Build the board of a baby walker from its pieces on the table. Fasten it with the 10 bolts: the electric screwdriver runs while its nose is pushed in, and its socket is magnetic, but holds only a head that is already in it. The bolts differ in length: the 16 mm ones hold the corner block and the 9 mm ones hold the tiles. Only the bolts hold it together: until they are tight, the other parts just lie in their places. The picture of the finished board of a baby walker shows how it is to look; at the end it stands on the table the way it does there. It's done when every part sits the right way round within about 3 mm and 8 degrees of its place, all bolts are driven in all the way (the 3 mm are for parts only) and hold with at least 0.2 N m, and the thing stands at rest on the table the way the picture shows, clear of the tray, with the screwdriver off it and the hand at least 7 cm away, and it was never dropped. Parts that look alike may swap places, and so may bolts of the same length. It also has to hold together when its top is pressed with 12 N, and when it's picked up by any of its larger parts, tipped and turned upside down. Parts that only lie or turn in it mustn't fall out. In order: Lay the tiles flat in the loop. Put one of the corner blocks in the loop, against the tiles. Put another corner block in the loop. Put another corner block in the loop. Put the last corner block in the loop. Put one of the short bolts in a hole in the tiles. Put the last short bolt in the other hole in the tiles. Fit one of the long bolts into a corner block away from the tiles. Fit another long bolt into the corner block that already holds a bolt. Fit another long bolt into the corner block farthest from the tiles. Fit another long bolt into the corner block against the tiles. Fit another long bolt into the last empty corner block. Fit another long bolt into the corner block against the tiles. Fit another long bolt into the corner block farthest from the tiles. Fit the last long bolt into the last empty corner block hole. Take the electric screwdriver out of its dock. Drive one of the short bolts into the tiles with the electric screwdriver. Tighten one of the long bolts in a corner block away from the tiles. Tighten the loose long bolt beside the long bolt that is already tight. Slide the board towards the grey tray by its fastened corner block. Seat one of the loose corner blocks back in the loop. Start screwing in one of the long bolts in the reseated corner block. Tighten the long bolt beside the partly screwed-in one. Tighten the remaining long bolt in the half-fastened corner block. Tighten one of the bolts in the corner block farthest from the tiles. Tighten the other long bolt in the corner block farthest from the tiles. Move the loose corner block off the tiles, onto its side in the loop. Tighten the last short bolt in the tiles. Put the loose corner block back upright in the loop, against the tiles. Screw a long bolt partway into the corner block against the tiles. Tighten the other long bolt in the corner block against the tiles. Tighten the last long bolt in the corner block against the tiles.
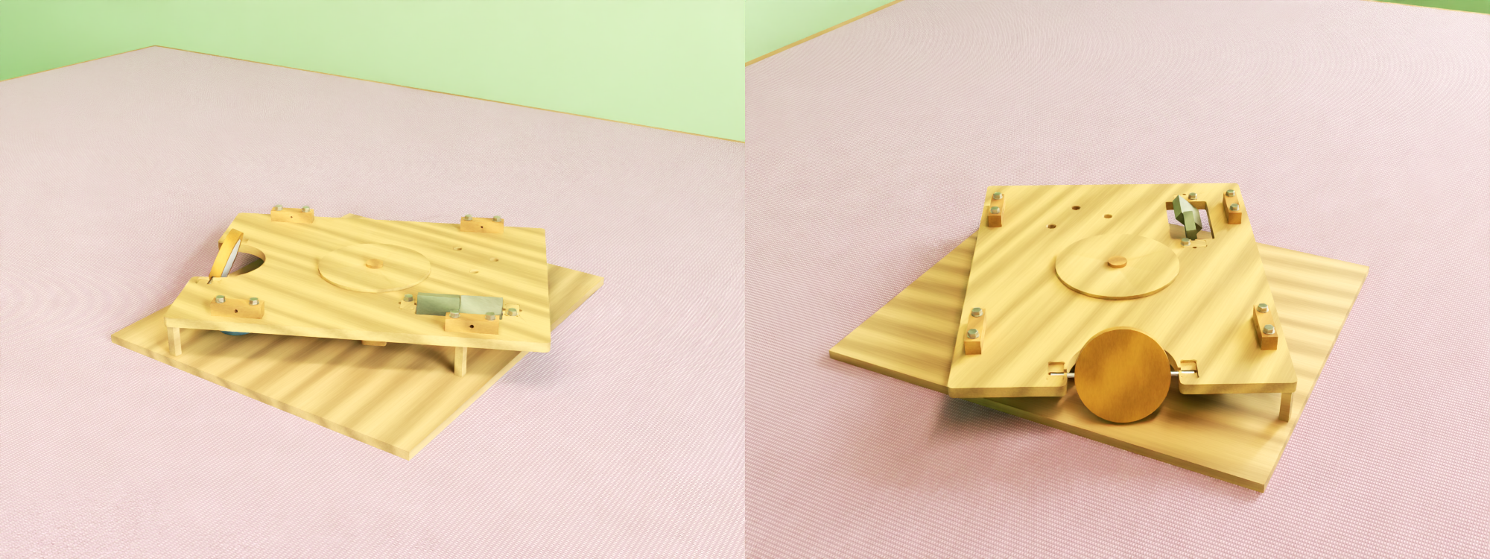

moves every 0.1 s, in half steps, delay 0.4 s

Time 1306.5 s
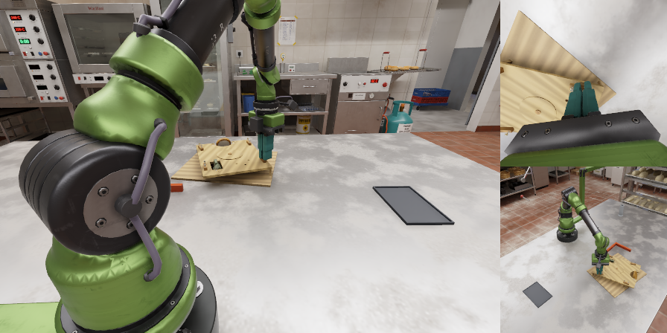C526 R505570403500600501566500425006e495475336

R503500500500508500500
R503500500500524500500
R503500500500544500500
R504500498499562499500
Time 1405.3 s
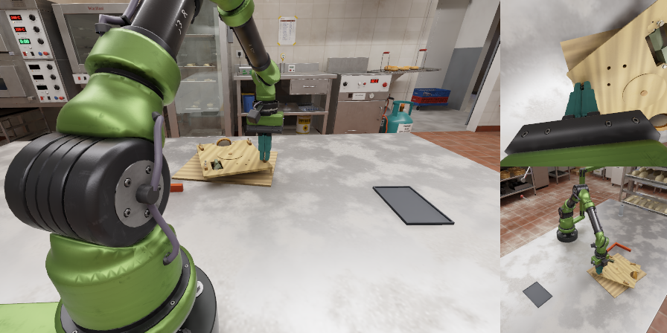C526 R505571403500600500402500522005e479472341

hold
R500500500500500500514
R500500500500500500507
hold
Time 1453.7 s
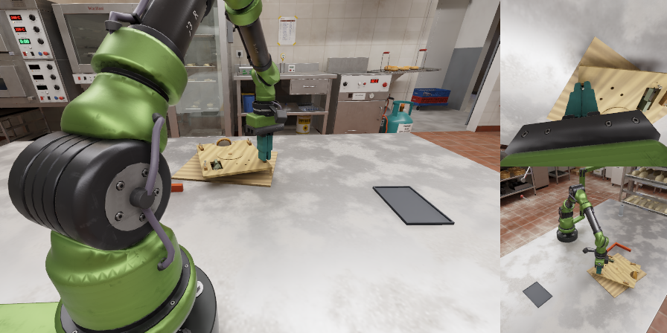C526 R505571402500600501415500448005e484472339

hold
hold
R501504499500502500500
R501504499500508500500
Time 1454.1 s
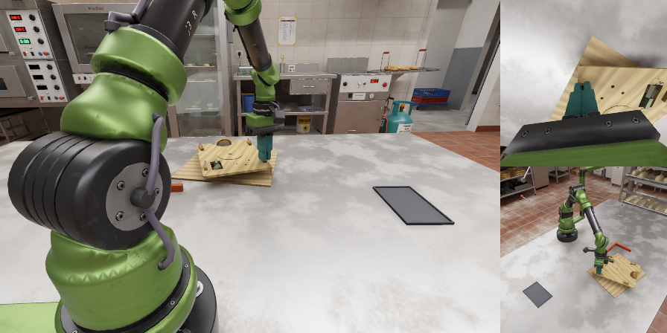C526 R505571402500600501412500452005e484472339

R501504499499512501500
R501504499499510501500
hold
hold
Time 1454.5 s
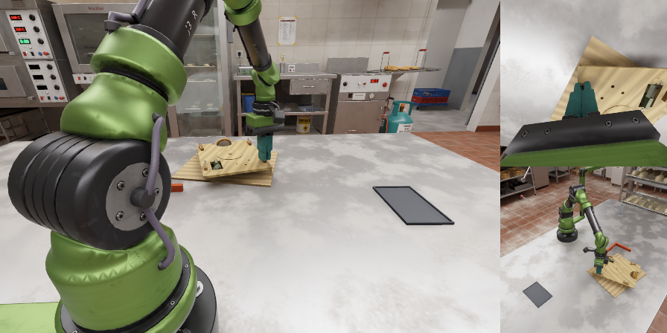C526 R505571402500600501412500453005e484472339

hold
hold
R501506499500502500500
R500506500500508500500
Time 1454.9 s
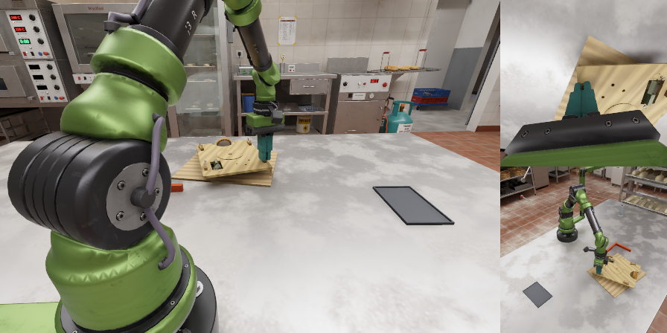C526 R505571402499600500409500458005e483472340

R500506500499512499500
hold
R501506499500502500500
hold
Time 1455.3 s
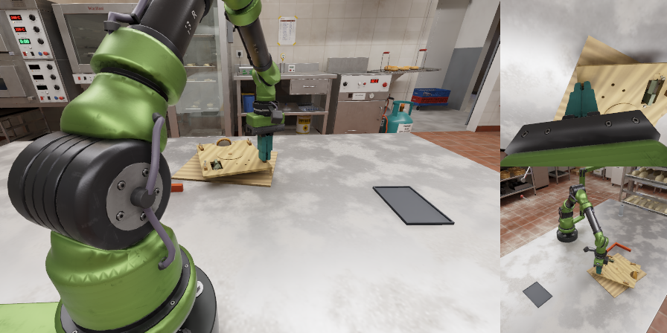C526 R505571402499600500409500459005e483472340

hold
hold
R501506499500504500500
R501506499500510500500
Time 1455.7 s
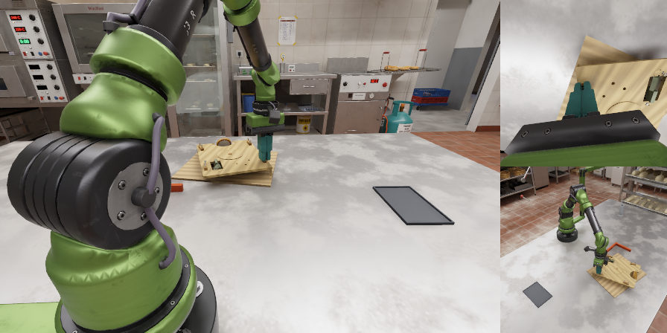C526 R505571402500600500407500464005e483472340

R501506499500512500500
hold
hold
hold
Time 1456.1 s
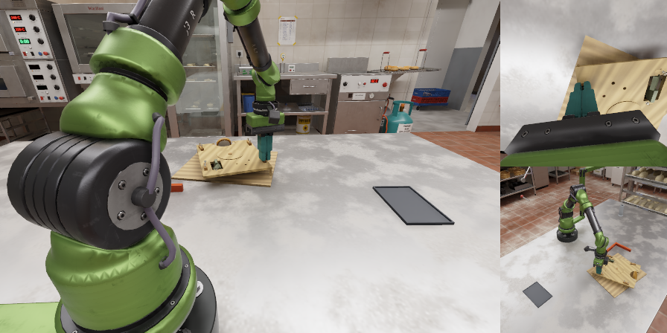C526 R505571402500600500406500465005e483472340

hold
hold
R501506499500506500500
R503506500500512500500
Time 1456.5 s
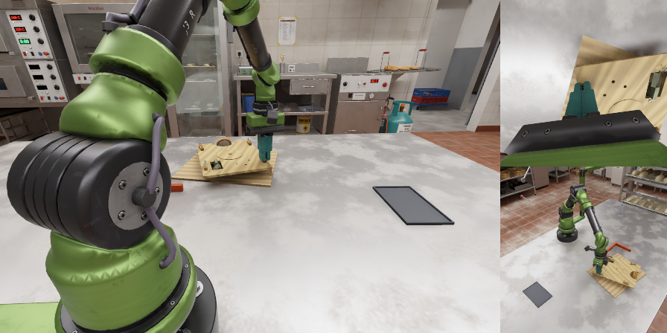C526 R505571402500600500405500470005e482472340

R503506500500510500500
hold
hold
hold
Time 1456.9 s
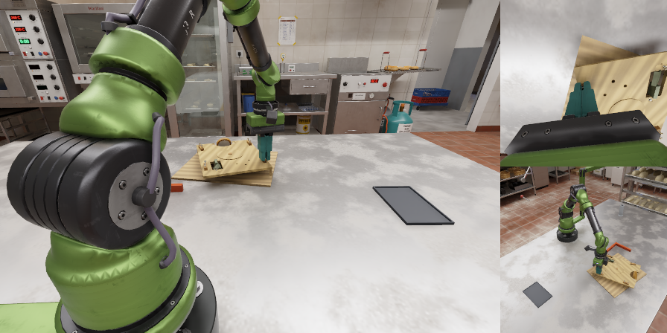C526 R505571402500600500404500472005e482472340

hold
hold
R503508500500506500500
R503508500500512500500
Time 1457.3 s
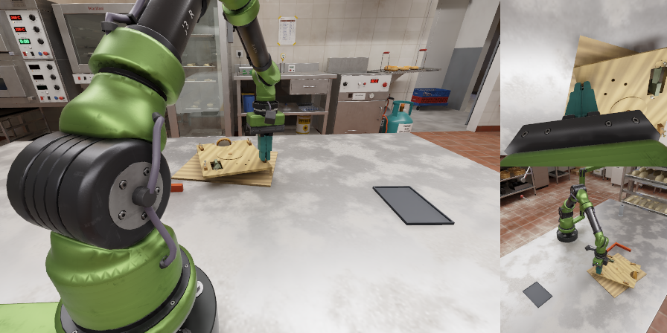C526 R505571402499600500403500475005e482472340

R503508500500510500500
hold
hold
hold
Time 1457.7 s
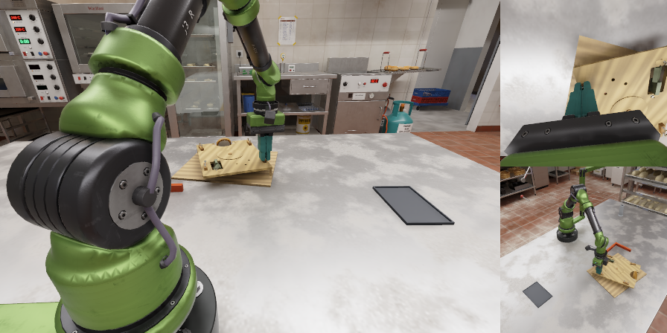C526 R505571402499600500402499478005e482472340

hold
R503508500500504497500
R503508500500510497500
R503508500500512500500
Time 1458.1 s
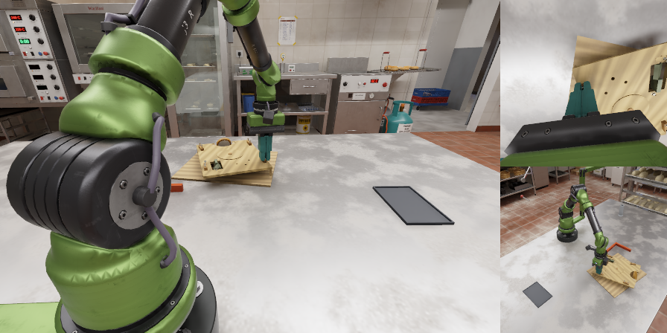C526 R505571402499600500402499481005e482472340

R503508500500510500500
hold
hold
hold
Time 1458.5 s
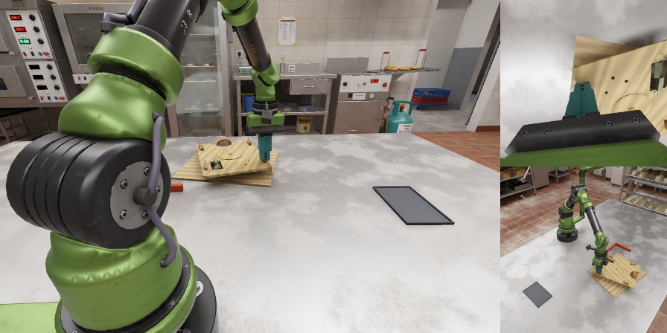C526 R505571402500600500401500484005e481472340

hold
hold
R503506500500504500500
R501506499500510500500
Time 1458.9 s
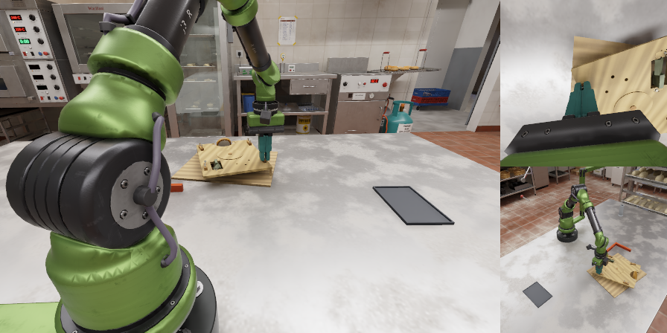C526 R505571402500600500401500487005e481472340

R501506499500512500500
hold
hold
hold
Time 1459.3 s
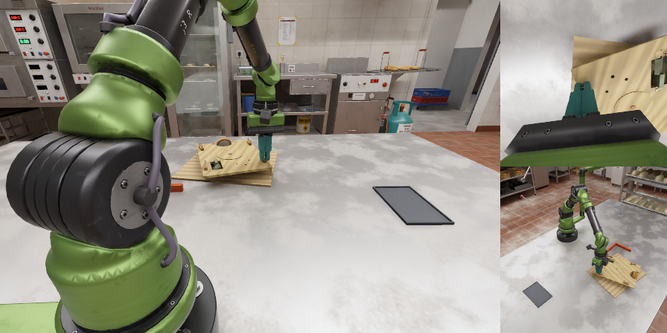C526 R505571402499600500401499489005e481472340

hold
hold
R501506499500508500500
R501508499500514500500
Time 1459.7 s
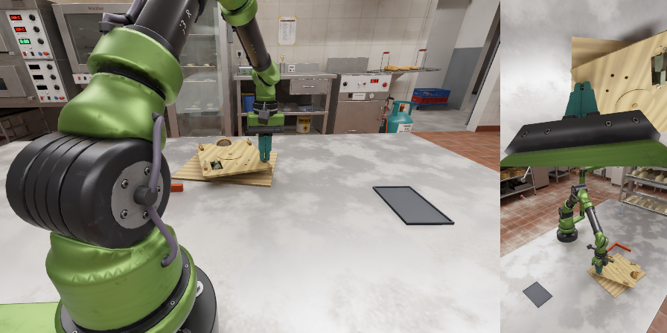C526 R505571402500600501400500492005e481472340

R501508499499512499500
hold
hold
hold
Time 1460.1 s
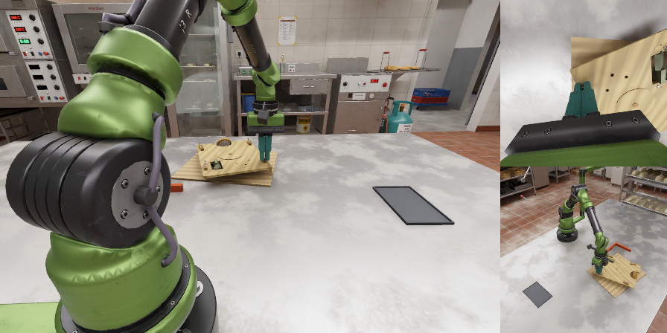C526 R505571402500600501400500495005e481472340

R501508499500502500500
hold
R501508499500504500500
R501508499500510500500
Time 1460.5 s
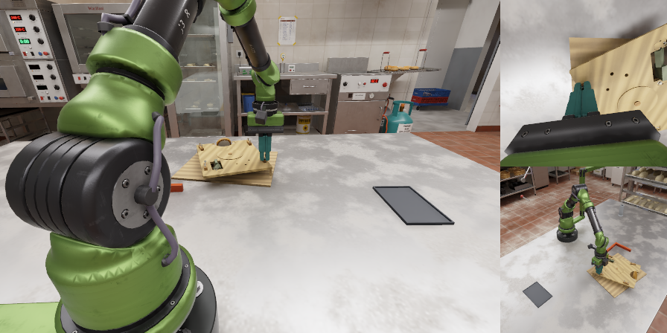C526 R505571402500600501400500498005e480472341

R501508499500514500500
hold
hold
hold
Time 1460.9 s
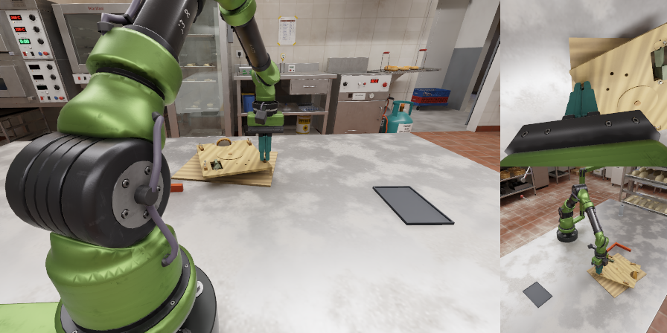C526 R505571402500600501400500500005e480472341

hold
hold
R501508499500506500500
R501508499500514500500
R501508499500514500500
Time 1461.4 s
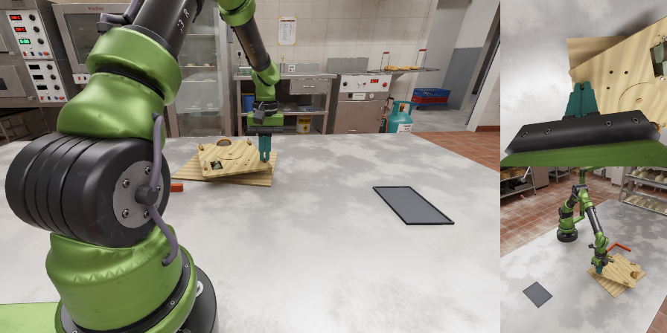C526 R505571402500600501400500505005e480472341

hold
hold
hold
hold
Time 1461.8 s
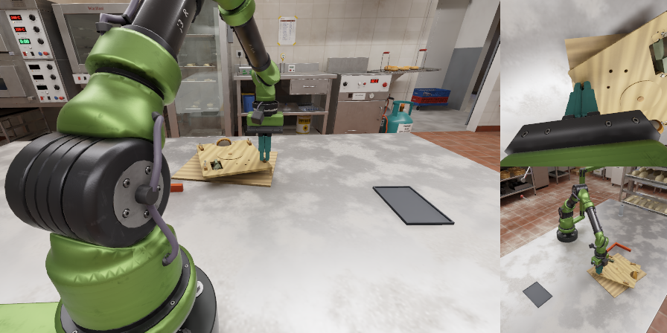C526 R505571402500600501400500510005e480472341

hold
R501508499499506501500
R501508499499512501500
R501508499499512499500
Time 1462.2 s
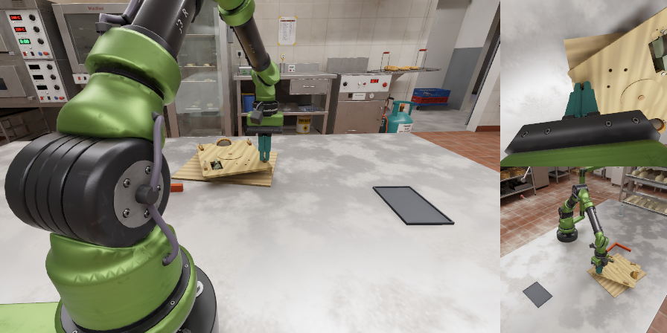C526 R505571402500600501401500511005e480472341

hold
hold
hold
hold
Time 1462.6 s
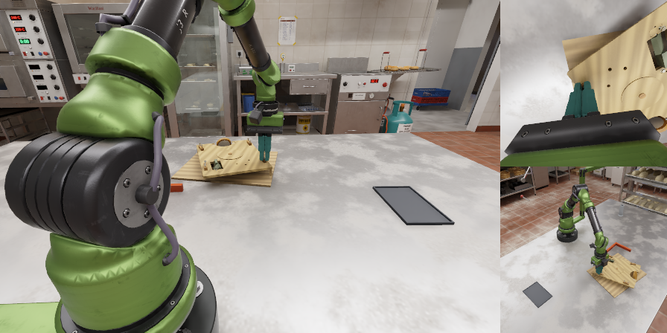C526 R505571402499600501401499515005e480472341

R501508499500504500500
R501508499499510501500
R501508499500512500500
R501508499500510500500
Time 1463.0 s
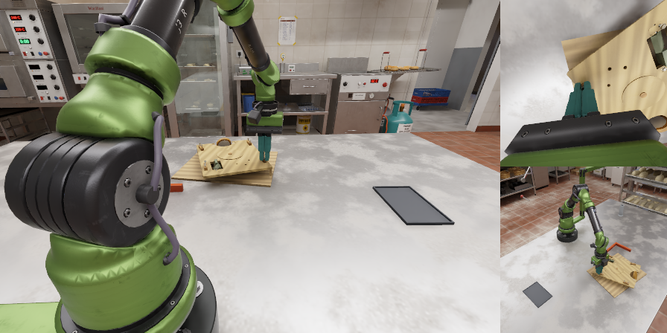C526 R505571402500600501401500517005e479472341

hold
hold
hold
hold
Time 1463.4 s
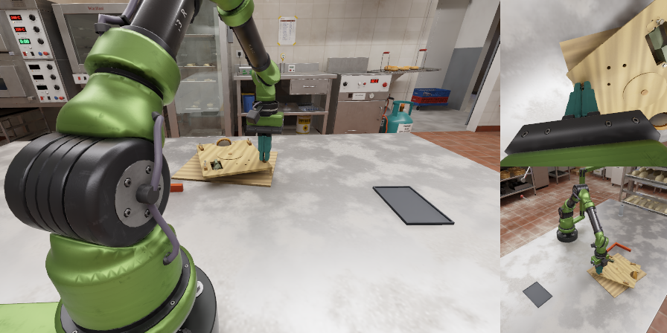C526 R505571402500600501403500522005e479472341

hold
hold
hold
hold
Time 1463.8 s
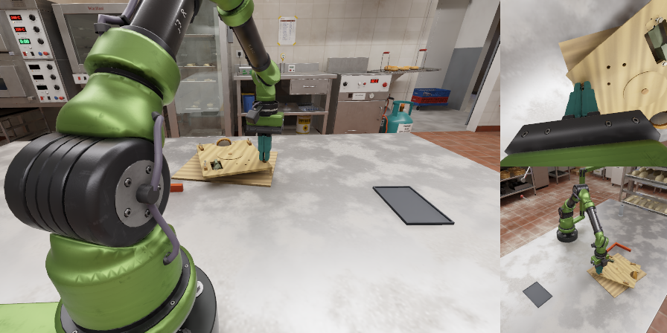C526 R505571402500600501403499523005e479472341

hold
hold
hold
hold
